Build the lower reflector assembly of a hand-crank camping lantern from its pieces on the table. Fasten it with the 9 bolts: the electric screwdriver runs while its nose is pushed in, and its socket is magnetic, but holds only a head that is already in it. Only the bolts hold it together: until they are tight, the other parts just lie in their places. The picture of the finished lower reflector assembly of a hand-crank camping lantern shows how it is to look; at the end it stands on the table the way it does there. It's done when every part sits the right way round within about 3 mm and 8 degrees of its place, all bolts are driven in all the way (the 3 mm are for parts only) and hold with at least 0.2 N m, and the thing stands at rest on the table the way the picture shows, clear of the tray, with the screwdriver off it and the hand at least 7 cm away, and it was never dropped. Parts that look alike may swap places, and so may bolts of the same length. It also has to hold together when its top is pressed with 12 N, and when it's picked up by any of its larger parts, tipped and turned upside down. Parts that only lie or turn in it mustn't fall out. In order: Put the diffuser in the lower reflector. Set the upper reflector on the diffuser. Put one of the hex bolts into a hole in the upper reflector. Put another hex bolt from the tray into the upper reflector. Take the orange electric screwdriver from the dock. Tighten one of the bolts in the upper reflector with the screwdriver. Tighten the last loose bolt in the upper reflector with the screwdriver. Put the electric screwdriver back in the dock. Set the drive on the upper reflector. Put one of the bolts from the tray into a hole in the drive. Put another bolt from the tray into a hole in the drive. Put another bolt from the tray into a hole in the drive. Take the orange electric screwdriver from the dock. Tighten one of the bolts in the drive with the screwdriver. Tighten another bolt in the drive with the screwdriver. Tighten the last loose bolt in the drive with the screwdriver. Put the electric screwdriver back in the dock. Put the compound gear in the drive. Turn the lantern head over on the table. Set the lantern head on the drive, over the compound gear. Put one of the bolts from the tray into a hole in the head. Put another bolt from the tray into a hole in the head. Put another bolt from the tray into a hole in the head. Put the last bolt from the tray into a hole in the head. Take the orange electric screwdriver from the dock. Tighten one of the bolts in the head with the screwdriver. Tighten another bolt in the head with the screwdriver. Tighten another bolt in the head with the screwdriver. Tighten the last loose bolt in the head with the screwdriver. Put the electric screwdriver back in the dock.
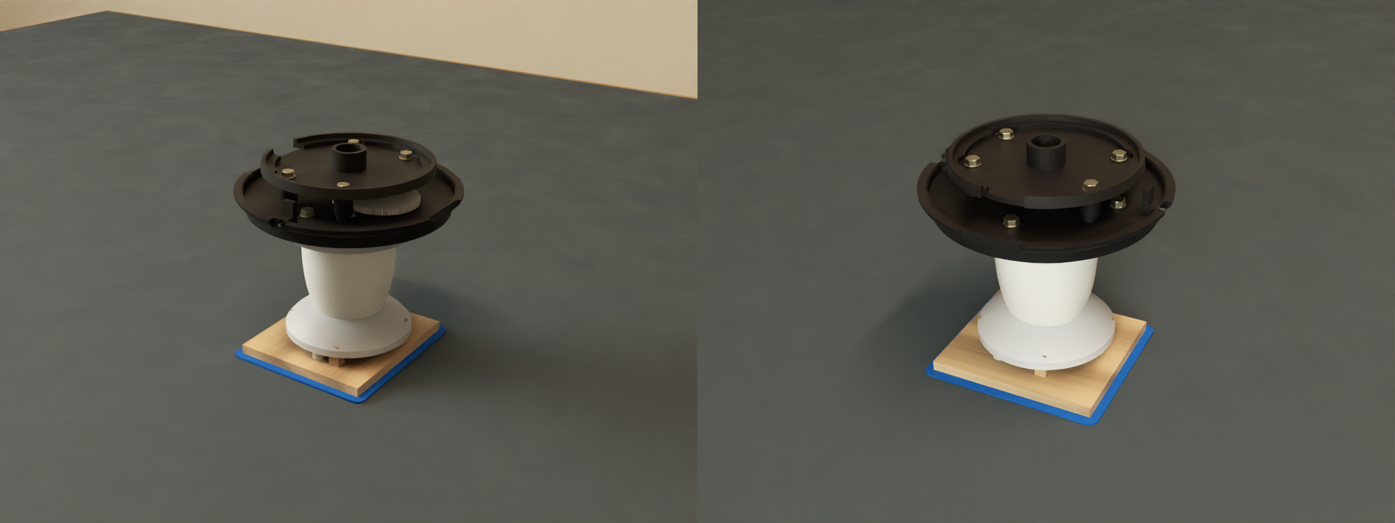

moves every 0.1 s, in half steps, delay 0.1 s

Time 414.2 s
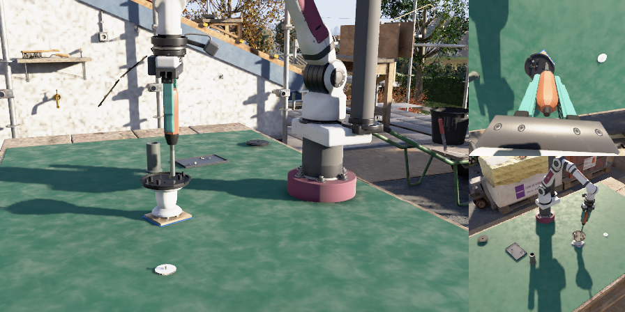C513 R469544498498600509494508401029

R500504507493522500500
R499504509491528499500
R500504510493528500500
R499506509493528500500
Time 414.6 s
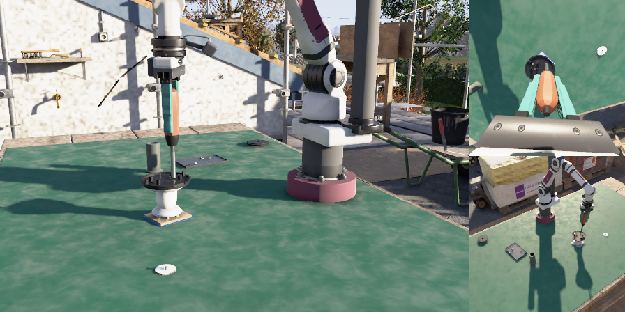C513 R469546499499600504476503403029

R499506509494526498500
R498502506496516499500
hold
R502498501500502500500
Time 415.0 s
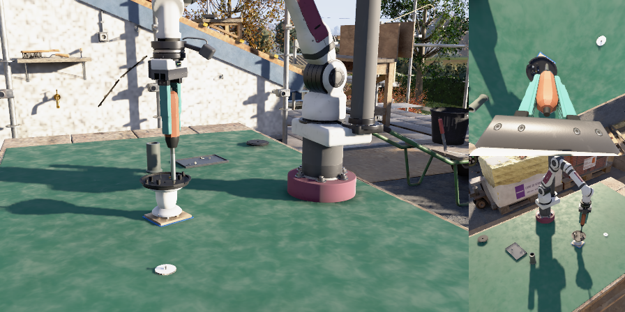C513 R469547501500600500464500407029

hold
R500498500
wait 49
R502498501497500501500
hold
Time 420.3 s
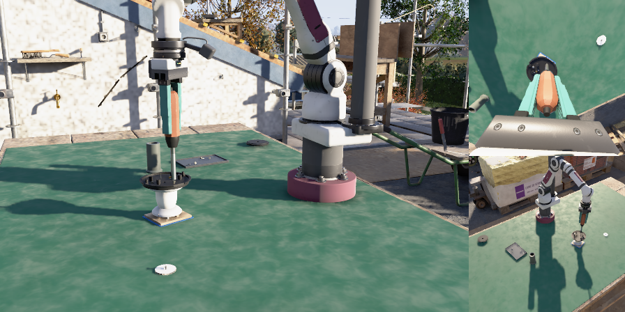C513 R469547501500600500464500407029

R501500503497500501500
R501500503497500501500
R502500501
R502502501
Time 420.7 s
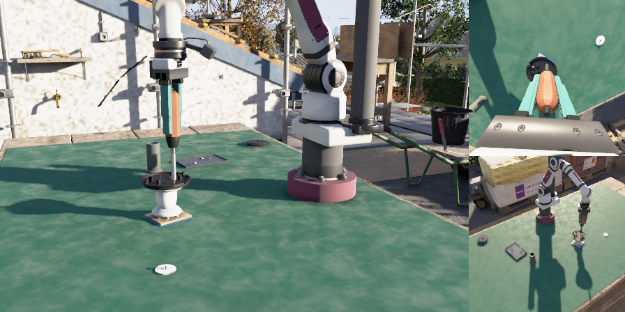C513 R469547501499600498464498407029

R500502500
R500502500
hold
R500500500
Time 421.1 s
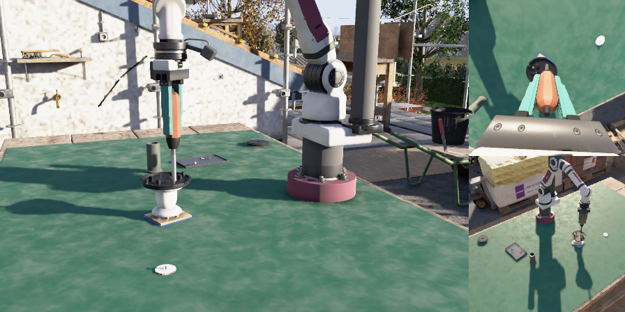C513 R469548501499600498464498407029

hold
R499498497503500499500
R499498494504500501500
R499500494504500501500
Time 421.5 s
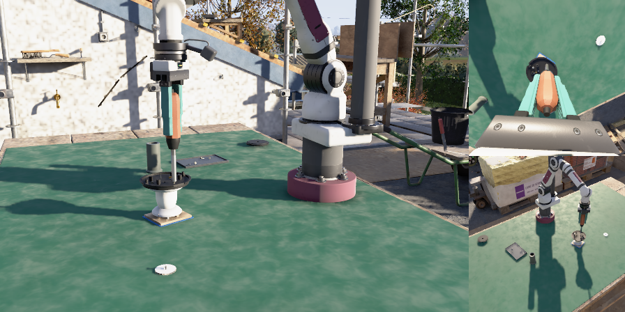C513 R469548501499600499464499407029

hold
hold
hold
hold
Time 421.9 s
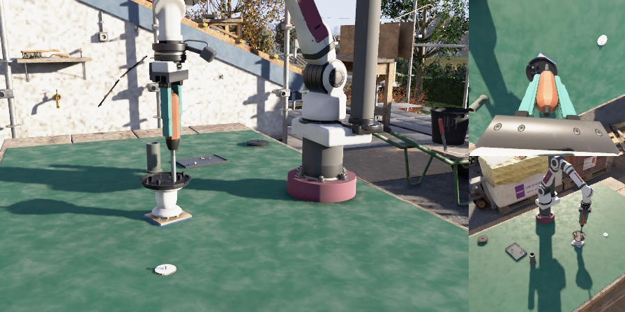C513 R469548500499600501464500407029

hold
hold
hold
hold
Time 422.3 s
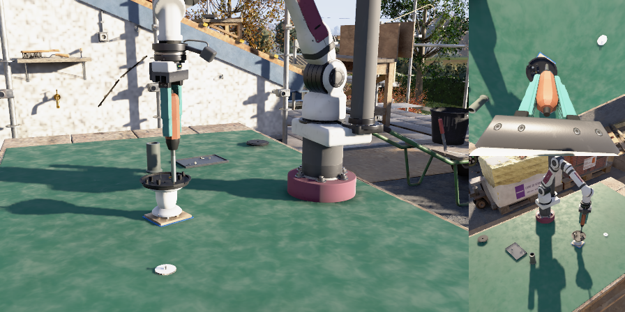C513 R469548500499600501464500407029

hold
hold
hold
hold
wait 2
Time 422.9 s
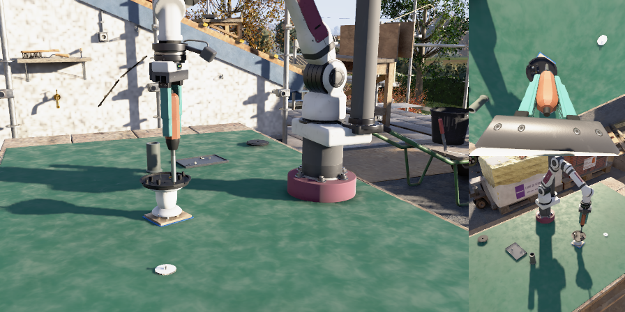C513 R469548500499600501464500407029

hold
hold
hold
hold
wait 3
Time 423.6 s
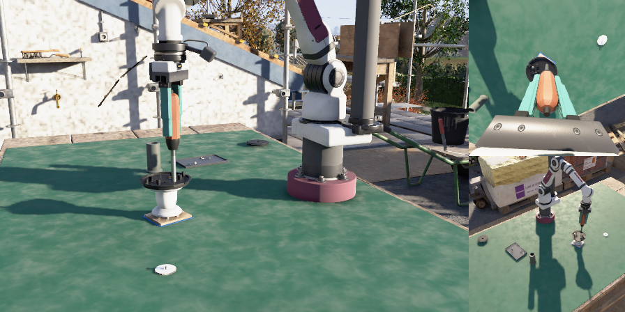C513 R469548500499600501464500407029

hold
hold
hold
hold
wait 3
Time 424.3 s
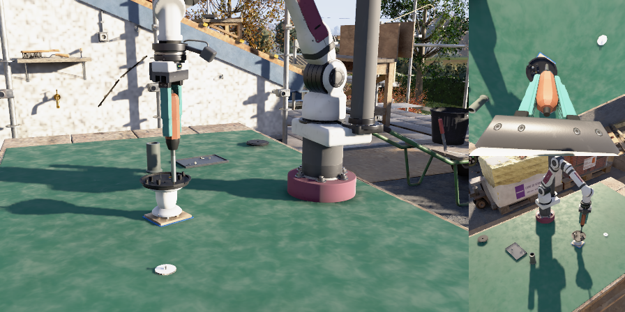C513 R469548500499600501464500407029

hold
hold
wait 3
R500500500
R503504499501500503500
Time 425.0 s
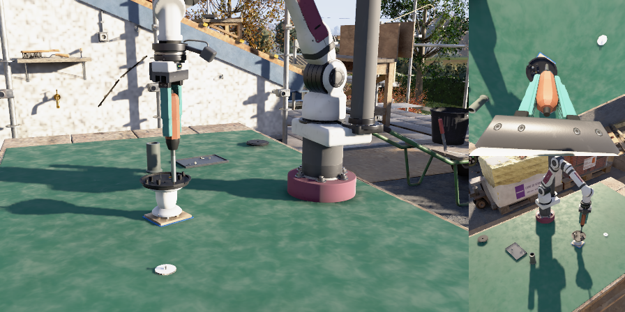C513 R469548500499600501464500407029

R503506499502500504500
hold
R500506500
R500508500
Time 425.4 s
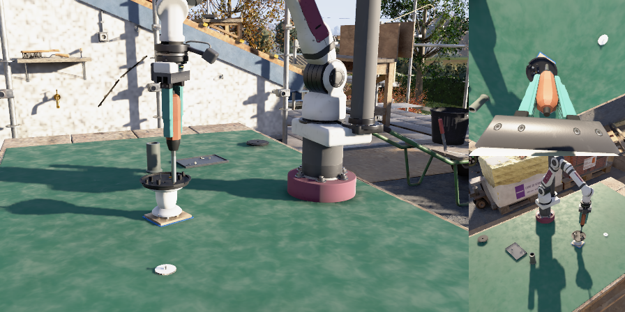C513 R469548500498600502464501407029

hold
hold
hold
R500508500
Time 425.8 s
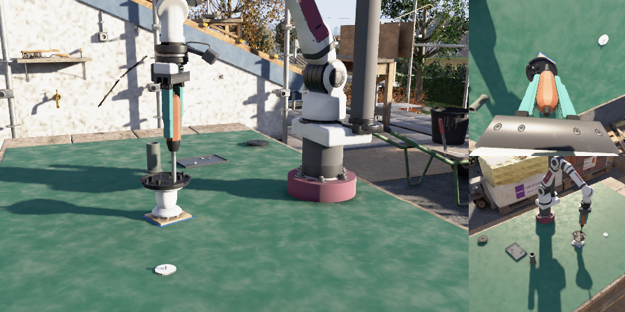C513 R469548500498600502464501407029

hold
hold
hold
R499508502
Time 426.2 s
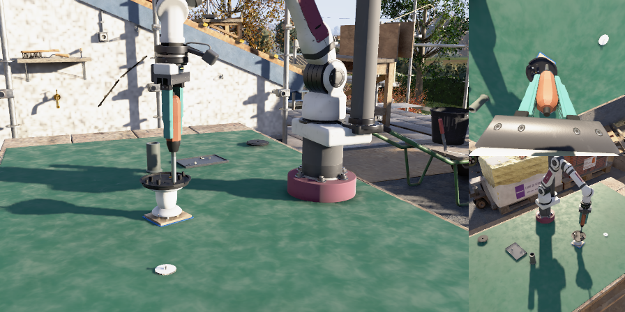C513 R469549500498600502464501407029

hold
hold
R500506500
R500508500
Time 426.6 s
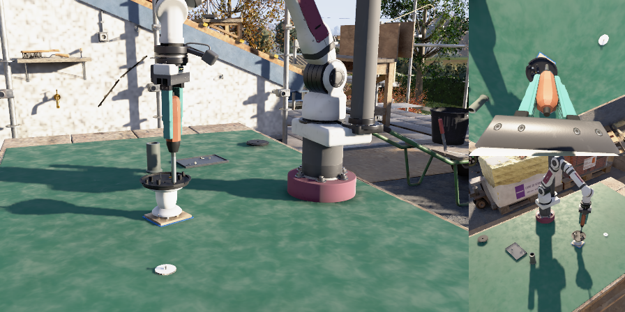C513 R469549500498600502464501407029

hold
hold
hold
hold
